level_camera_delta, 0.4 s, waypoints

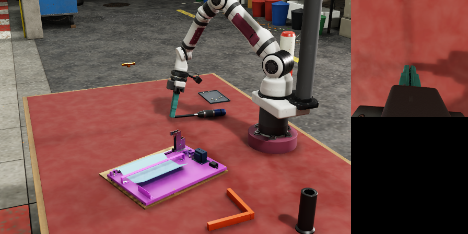R -23 669 1634, -20 96 -20, -22 15 96, 2. Camera 1456, -1 38 92, 100 2 0

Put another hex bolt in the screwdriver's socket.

R501501503472500494498
